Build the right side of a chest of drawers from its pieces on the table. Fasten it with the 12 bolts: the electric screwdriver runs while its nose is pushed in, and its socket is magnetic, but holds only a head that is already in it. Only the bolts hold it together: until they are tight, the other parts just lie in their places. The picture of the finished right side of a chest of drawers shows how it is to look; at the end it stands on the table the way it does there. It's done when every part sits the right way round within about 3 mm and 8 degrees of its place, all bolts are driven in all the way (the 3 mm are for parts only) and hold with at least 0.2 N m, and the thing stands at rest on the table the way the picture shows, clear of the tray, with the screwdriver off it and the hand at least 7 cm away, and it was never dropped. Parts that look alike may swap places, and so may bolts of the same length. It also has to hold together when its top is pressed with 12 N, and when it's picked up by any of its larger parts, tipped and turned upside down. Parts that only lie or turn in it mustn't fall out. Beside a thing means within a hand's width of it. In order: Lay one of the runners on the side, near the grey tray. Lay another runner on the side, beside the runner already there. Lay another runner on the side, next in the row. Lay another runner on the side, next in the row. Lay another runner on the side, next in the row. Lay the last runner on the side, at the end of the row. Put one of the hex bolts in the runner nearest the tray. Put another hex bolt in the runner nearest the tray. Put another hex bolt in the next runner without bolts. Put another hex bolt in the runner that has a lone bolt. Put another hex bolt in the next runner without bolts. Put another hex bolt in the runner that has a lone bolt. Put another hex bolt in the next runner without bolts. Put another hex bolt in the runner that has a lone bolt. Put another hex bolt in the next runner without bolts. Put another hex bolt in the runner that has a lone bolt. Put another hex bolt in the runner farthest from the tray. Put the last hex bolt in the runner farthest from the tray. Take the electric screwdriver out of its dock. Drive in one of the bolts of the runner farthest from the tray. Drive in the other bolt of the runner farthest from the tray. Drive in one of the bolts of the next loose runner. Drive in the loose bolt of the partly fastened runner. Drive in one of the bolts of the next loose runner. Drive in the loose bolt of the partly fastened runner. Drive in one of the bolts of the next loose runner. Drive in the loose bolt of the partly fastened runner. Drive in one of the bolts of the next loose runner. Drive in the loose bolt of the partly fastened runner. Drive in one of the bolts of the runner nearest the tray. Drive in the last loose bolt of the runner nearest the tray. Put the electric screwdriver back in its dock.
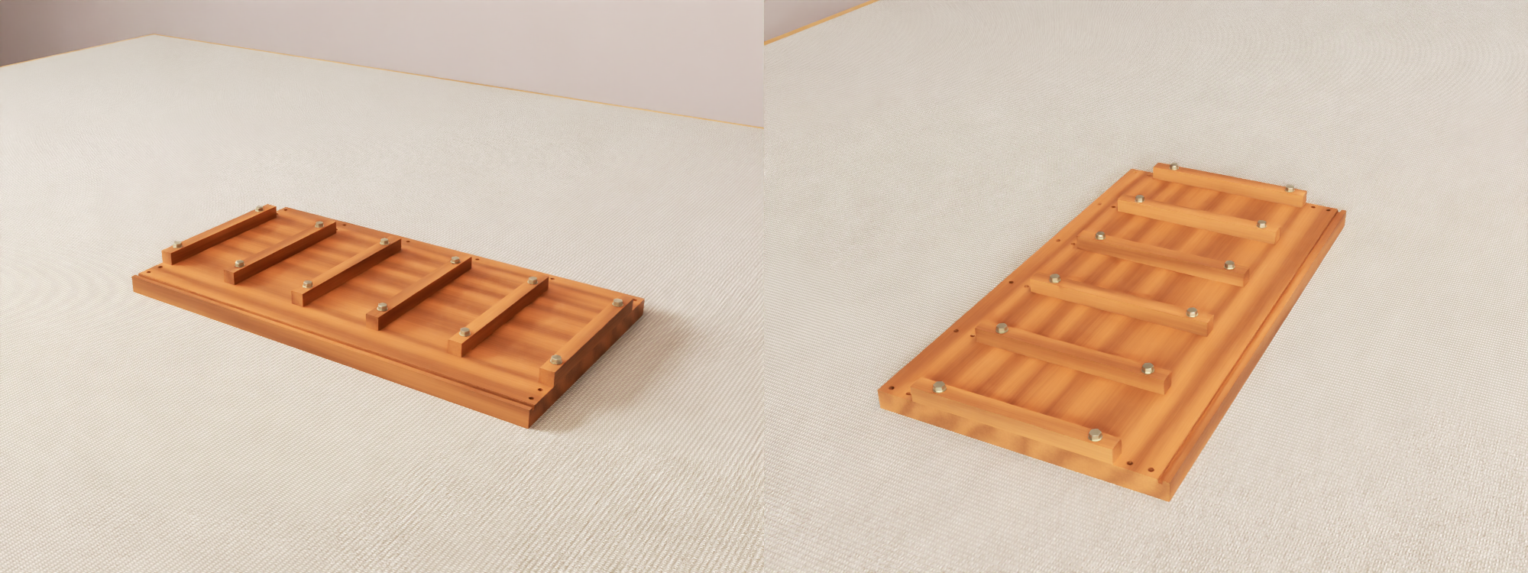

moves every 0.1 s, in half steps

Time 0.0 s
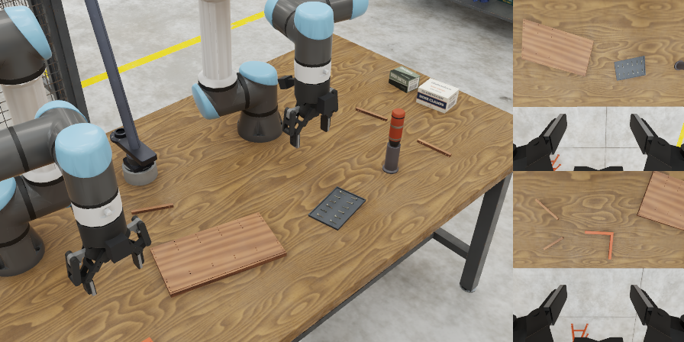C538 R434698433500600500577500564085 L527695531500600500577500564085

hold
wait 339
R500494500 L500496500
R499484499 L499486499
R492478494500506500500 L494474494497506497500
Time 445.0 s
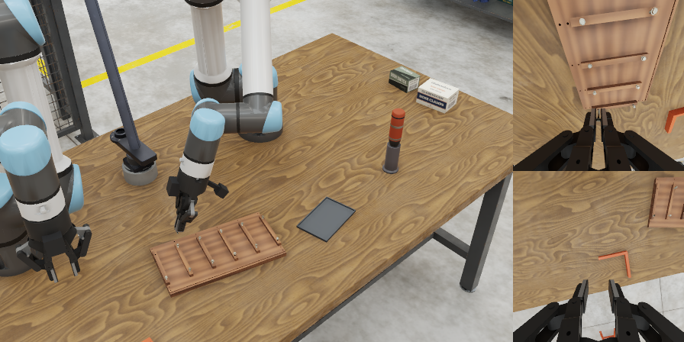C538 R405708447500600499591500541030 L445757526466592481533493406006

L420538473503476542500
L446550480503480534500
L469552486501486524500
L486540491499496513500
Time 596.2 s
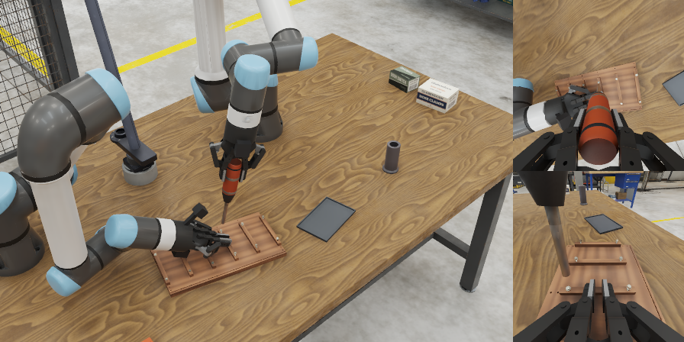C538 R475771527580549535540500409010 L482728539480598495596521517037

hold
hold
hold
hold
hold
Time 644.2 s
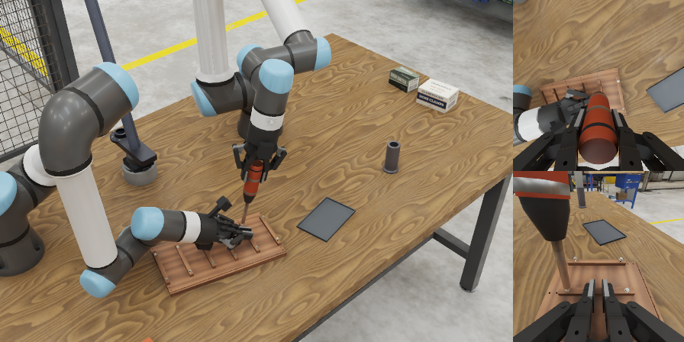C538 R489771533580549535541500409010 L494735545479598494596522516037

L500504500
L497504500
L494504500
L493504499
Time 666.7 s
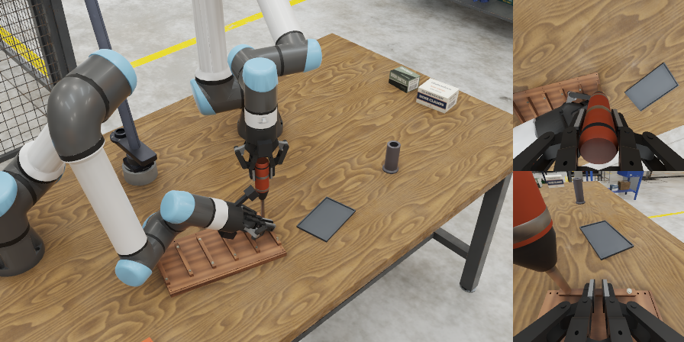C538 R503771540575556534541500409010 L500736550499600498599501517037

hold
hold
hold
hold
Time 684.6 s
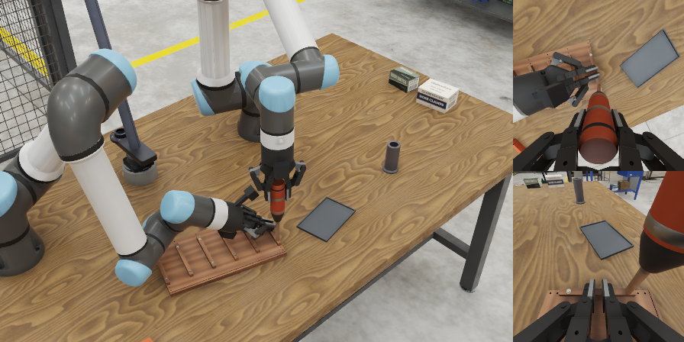C538 R503771540575556534541500409010 L509737529500600498599501517037

L500500500
L501486501
L503468503
L506450506
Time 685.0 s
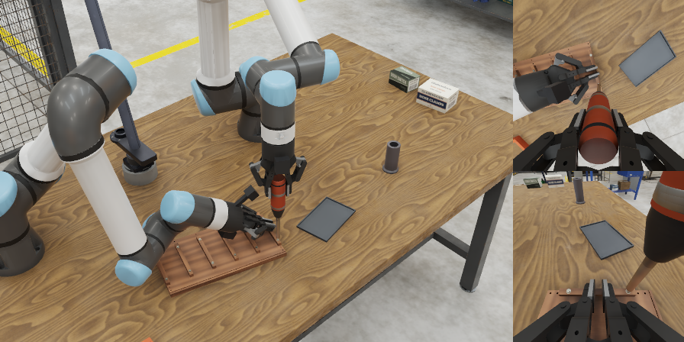C538 R503771540575556534541500409010 L509732530500600497599501517037

R499498501 L520434517
R499486501 L539428531
R496462496 L556432546
R490440487 L565444557
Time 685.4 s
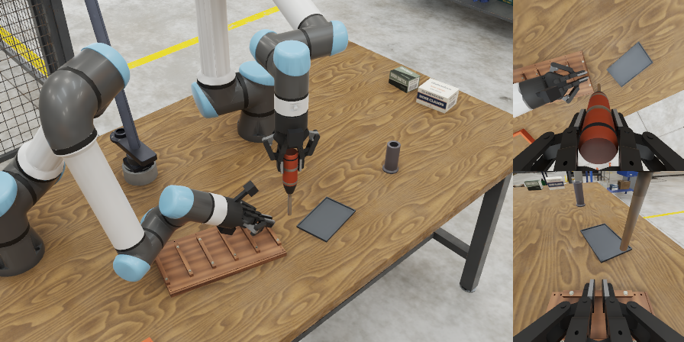C538 R503766539575557534541501409010 L519718538499600496599501517037

R472434472499500501500 L575454564
R452438455499500501506 L582460565
R438450440 L580468564
R430462432501500501506 L577474564
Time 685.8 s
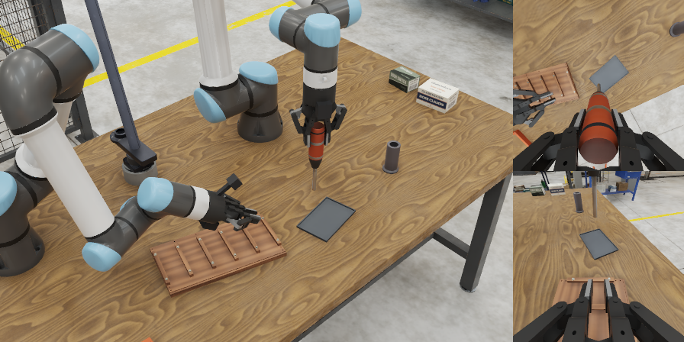C538 R492753528575557533540500408022 L535711552499600496599502517037

R427474426 L577476567
R427480423499498501506 L577476570
R427486423499498501500 L579478571
R427492426501500501507 L583480573
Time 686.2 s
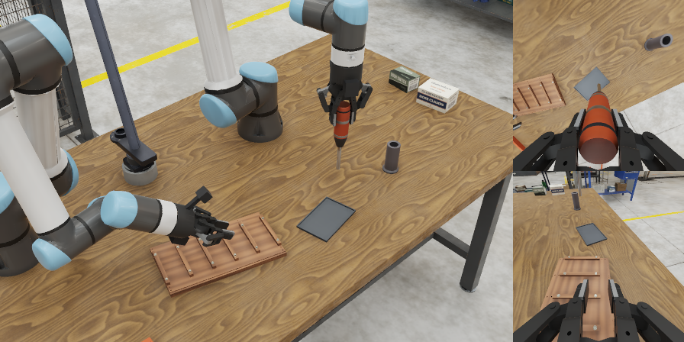C538 R475749512575557533541500409035 L553706567499600496599502517037

R430494429 L580482573
R428492428500500503506 L577482573503500500500
R428490425 L579484571
R430490423499498501504 L582488565
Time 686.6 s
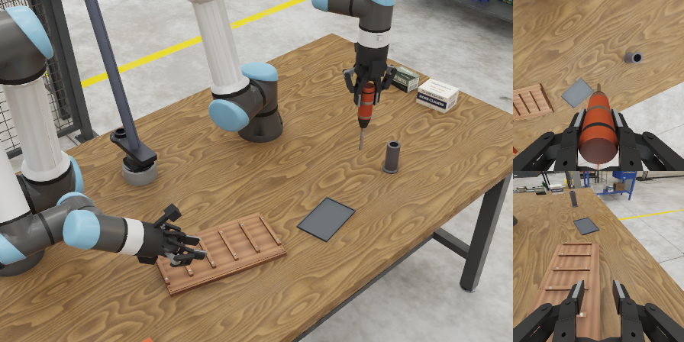C538 R460747496575557534540501409046 L570703583498600497599502517037

R428488425 L580492564
R427488426 L576494565
R424488426 L575500567
R423490425 L577508567
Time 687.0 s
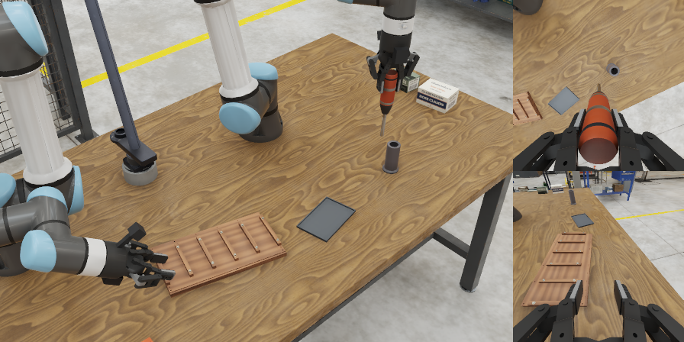C538 R443745480576556534541500409045 L586703597498600497599502517037

R432492432 L566522555
R445492442 L549536541
R461492457 L530540524
R470492470500500503500 L513534513
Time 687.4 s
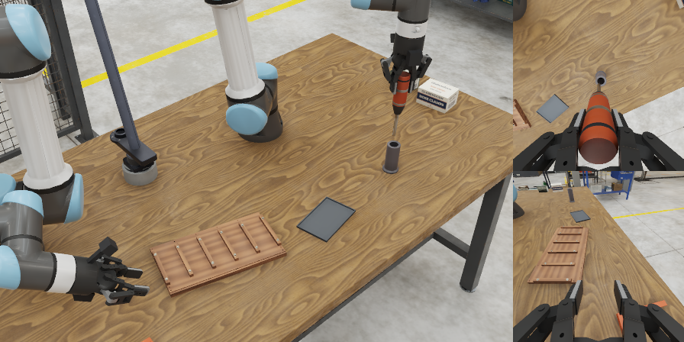C538 R432743469575557534541500409045 L596711605498600497599502517037

R483494483 L504518504
L501506501501500499500
hold
hold
hold
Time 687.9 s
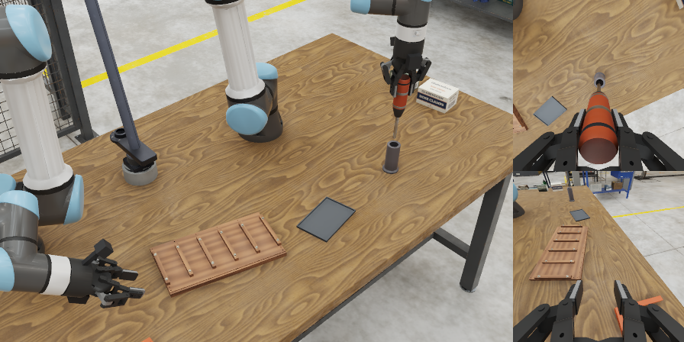C538 R431742468575557534541501409045 L596713605499600498599501517037

hold
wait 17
L500504500
L500514500
L501534501
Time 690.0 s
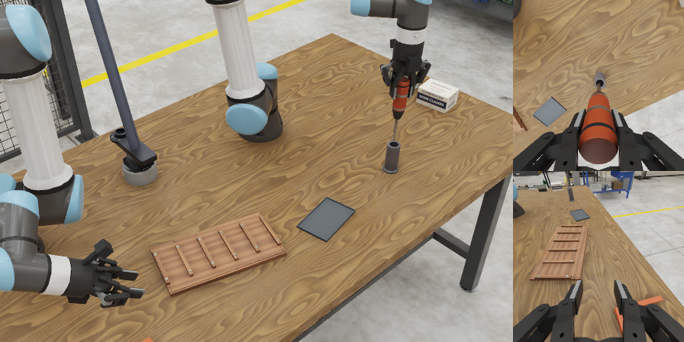C538 R431742468575557534541501409045 L596715605499600498599501517037

L503552503
L501570501
L500576497
L500570497
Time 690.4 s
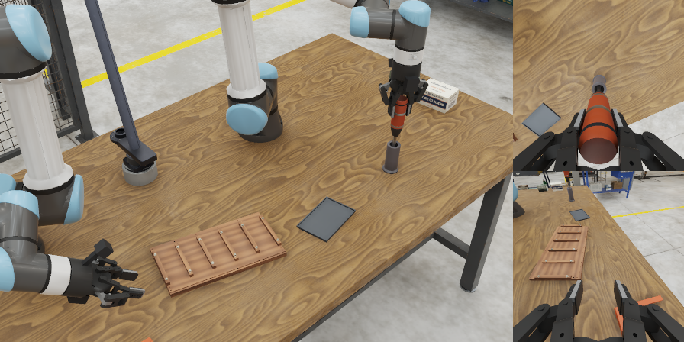C538 R431742468575557534541501409045 L596731605498600498599502517037

L499554499
L500534500
L500524500
L500516500
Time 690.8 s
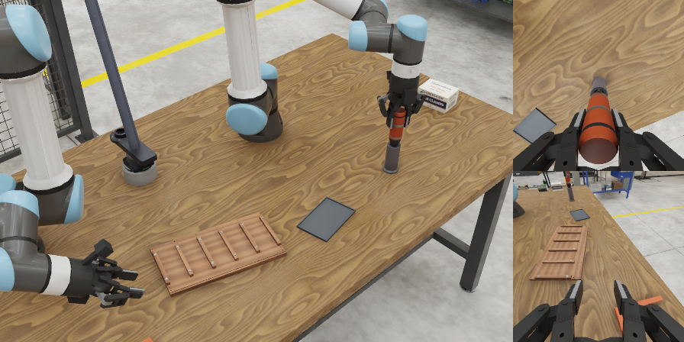C538 R431742468575557534541501409045 L596739605499600498599502517037

L499512499
L499508499
hold
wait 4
L499506499497500500521
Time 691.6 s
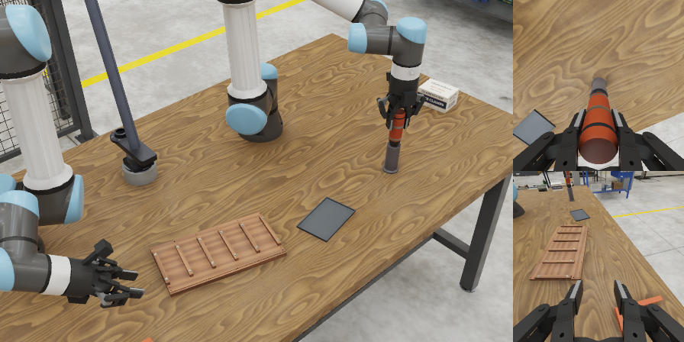C538 R431742468575557534541501409045 L596740605499600499599501517037

hold
hold
hold
L500492500
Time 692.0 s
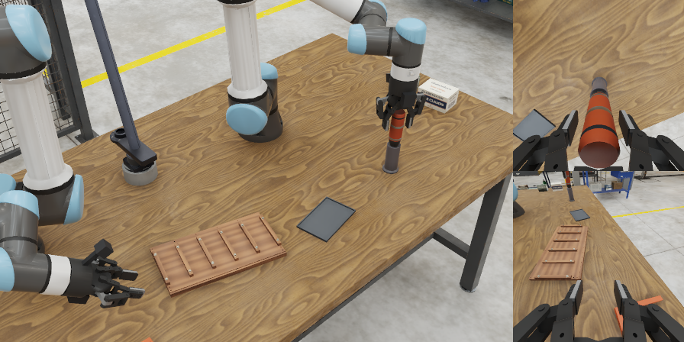C538 R431742468575557534541501409045 L596741605499600498599501517059

L501480501
L501462501
L500444500
L499430499
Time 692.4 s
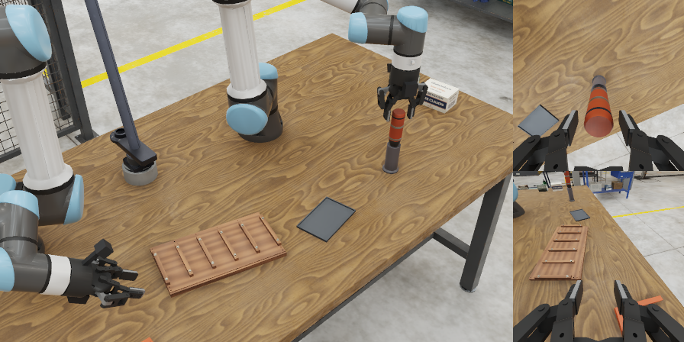C538 R431742468575557534541501409045 L596731605499600498599501517059

L497424500
L500436500
L500458500
L501478499
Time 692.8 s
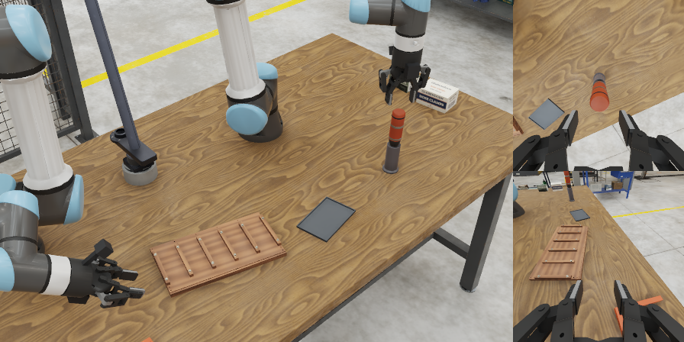C538 R431742468575557534541501409045 L596719605499600498599501517059

L503492500
hold
L500500500
hold
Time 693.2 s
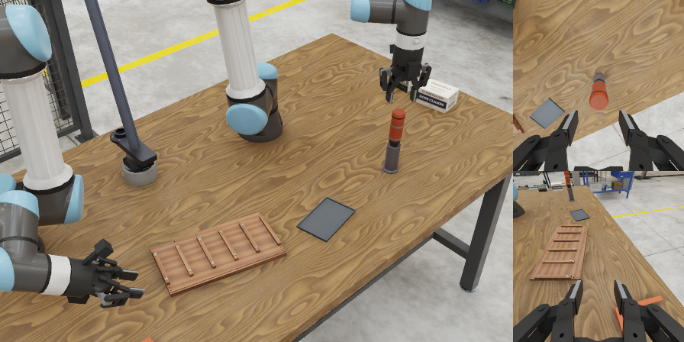C538 R431742468575557534541501409045 L596718605499600498599501517059

hold
hold
hold
hold
